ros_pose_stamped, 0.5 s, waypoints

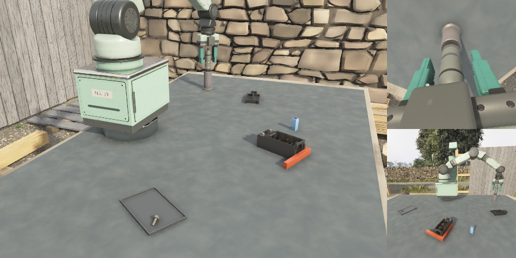R 75 576 143, 0 0 -100, -71 -70 0, 58. Camera 638 -919 476, -36 84 -40, 92 39 -1
pose: {position: {x: 0.0754, y: 0.5763, z: 0.1432}, orientation: {x: -0.923, y: 0.384, z: -0.001, w: 0.002}}
gripper: {position: 0.0576}

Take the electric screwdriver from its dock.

pose: {position: {x: 0.0754, y: 0.5763, z: 0.1392}, orientation: {x: -0.924, y: 0.383, z: -0.001, w: 0.002}}
gripper: {position: 0.0246}
